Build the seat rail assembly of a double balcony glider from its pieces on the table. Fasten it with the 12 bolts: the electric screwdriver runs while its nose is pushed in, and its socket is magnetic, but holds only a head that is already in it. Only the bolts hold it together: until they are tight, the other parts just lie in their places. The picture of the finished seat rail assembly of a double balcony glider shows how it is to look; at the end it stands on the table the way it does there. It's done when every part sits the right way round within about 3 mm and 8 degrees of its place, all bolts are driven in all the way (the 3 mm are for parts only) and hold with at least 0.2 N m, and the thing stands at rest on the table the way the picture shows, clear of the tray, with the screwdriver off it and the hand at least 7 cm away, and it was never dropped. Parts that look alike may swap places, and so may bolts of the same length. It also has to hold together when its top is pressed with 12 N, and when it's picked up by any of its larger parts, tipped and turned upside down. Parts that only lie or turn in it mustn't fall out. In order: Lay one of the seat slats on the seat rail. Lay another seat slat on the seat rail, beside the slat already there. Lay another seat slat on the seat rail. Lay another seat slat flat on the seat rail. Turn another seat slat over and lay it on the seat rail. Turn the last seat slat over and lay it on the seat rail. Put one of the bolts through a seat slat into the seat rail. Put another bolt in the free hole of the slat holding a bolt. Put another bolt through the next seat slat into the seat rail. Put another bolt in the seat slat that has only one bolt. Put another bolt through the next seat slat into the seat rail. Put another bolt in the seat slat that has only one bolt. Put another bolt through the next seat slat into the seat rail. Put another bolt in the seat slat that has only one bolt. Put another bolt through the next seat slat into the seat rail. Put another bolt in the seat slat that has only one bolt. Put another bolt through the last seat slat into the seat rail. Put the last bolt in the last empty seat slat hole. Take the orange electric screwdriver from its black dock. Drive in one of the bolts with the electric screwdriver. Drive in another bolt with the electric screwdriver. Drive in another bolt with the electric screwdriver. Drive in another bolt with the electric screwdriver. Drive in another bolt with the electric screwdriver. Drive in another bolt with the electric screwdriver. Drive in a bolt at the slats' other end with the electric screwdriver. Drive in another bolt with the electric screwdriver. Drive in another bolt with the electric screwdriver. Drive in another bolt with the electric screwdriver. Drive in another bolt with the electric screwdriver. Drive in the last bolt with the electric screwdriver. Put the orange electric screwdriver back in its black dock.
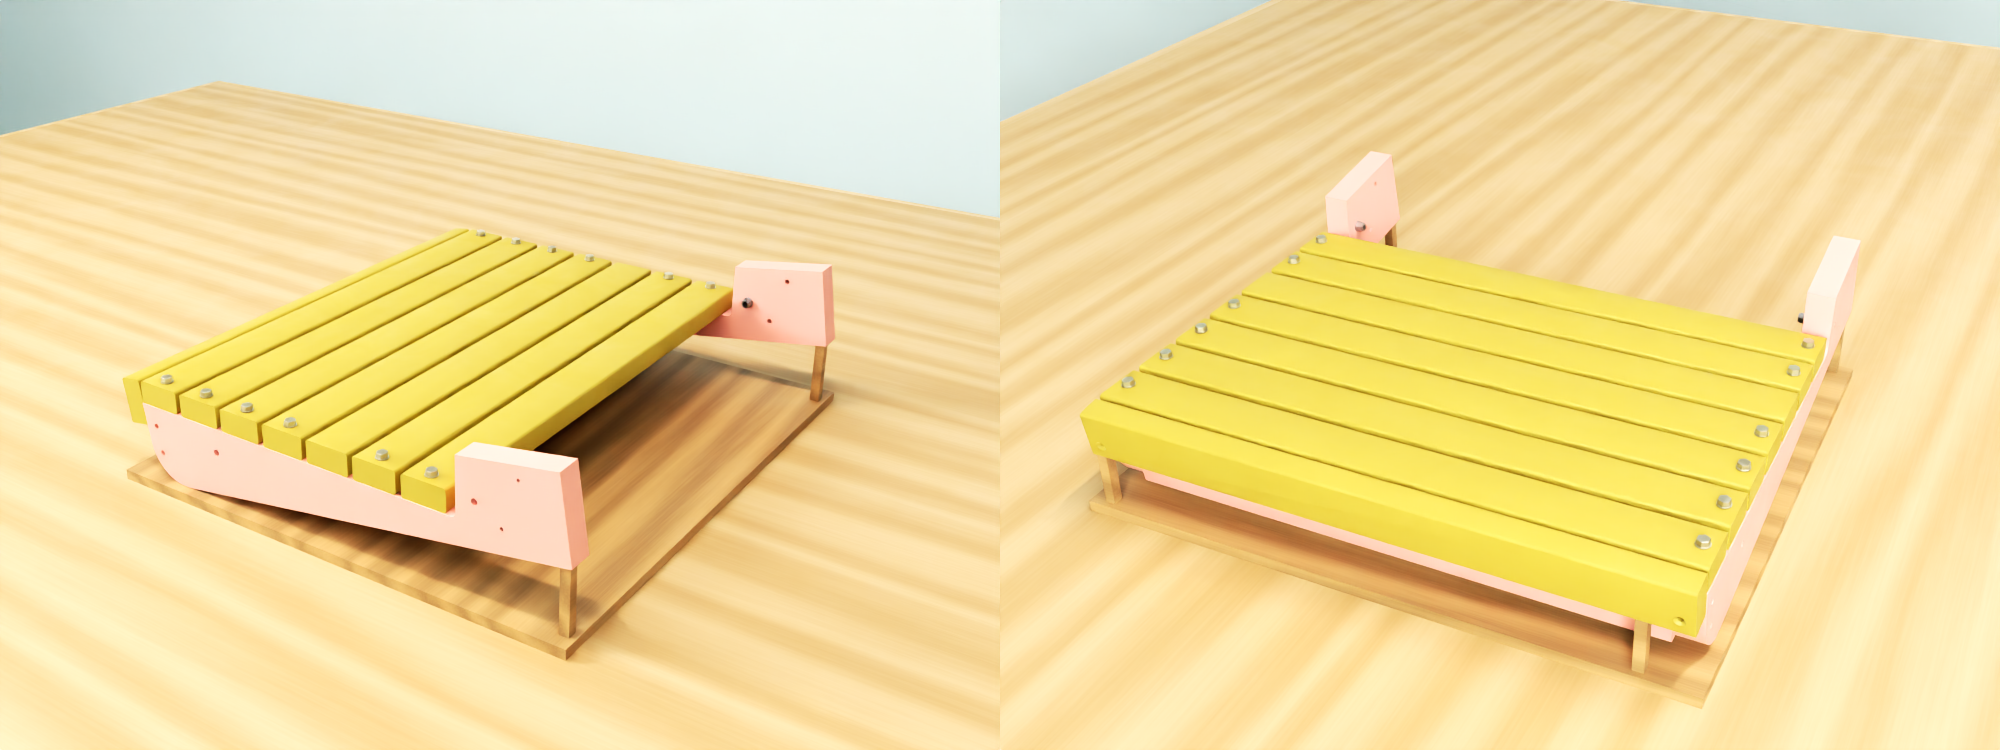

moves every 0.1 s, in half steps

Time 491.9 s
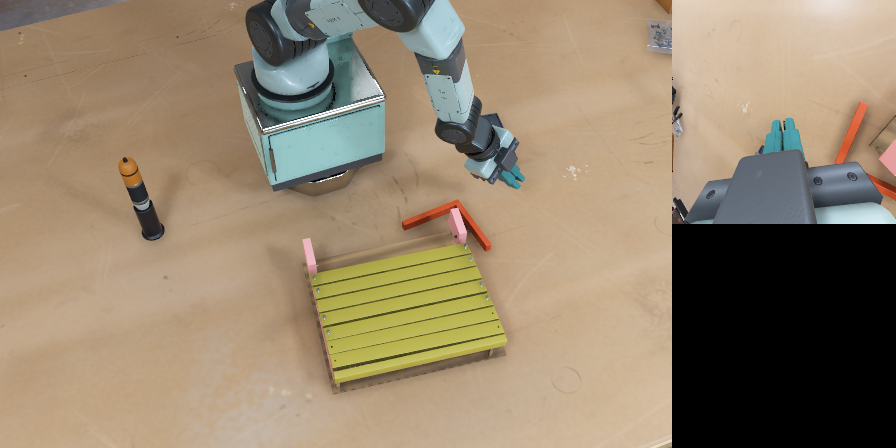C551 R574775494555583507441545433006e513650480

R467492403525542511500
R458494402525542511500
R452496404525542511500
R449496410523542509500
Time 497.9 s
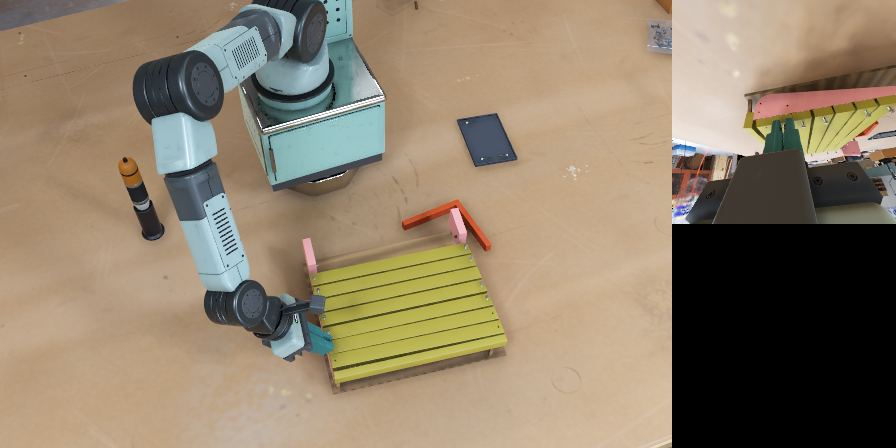C551 R482784414555583513478499598006e435673457

R500508500
hold
R500502500
hold
hold
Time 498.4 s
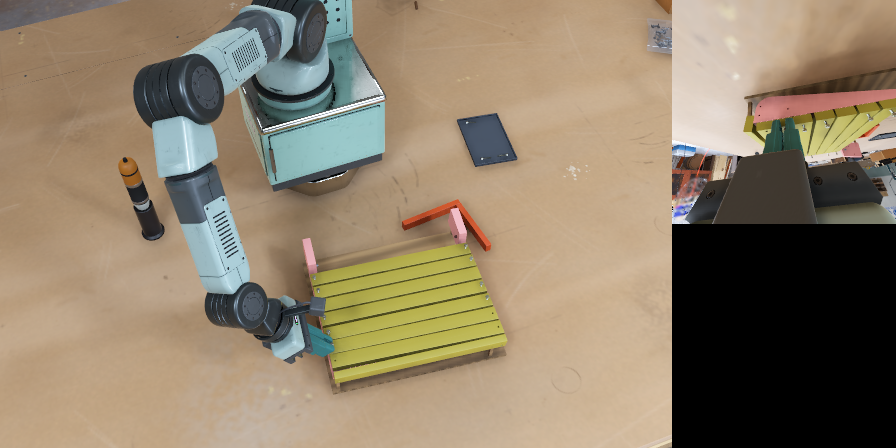C551 R482785414555583513478499598006e435674456

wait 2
R500500497
hold
R500500497500500500505
hold
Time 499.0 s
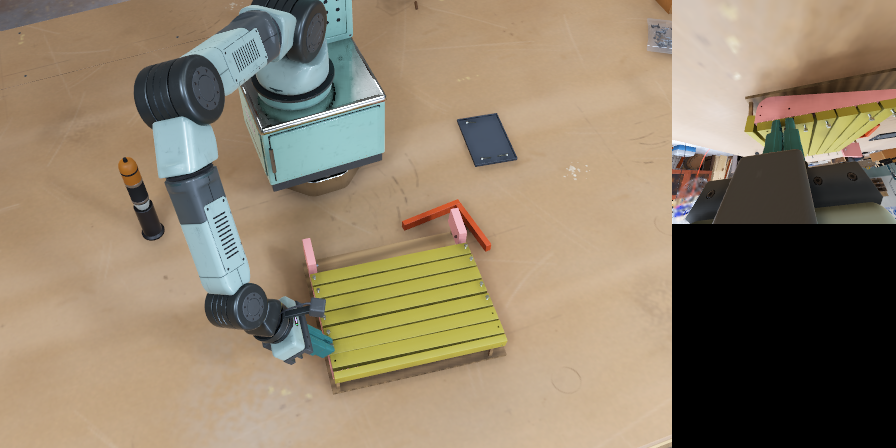C551 R482785413555583513478499598006e435675456

hold
hold
hold
hold
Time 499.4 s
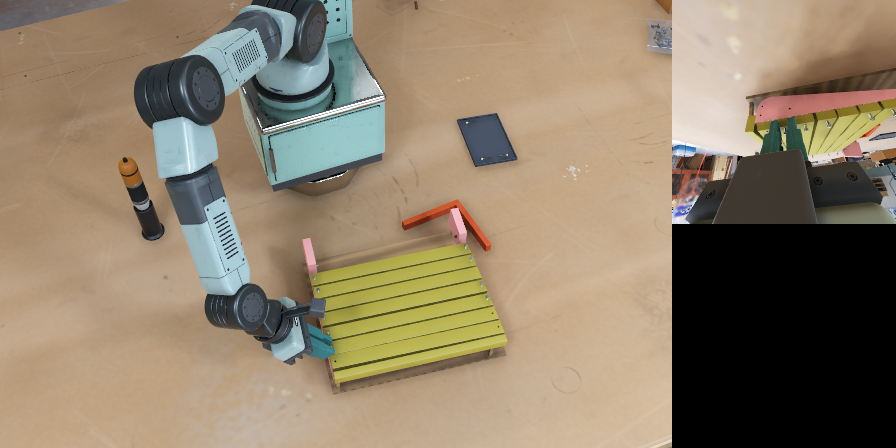C551 R482785413555583513478499598011e435675456

hold
hold
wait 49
R500498500
R496486501
